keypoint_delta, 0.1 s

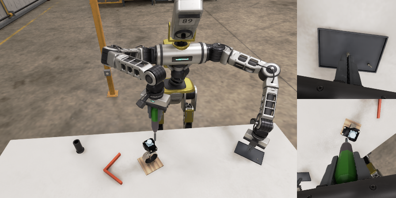R 13 552 521, 0 100 -1, -90 0 43, 31. L 564 906 583, -2 100 0, 74 1 -67, 2. Base. Camera 944, -2 65 76, 100 3 0

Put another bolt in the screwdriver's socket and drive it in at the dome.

R520492536475499516527499486 L491484501480500503491498501
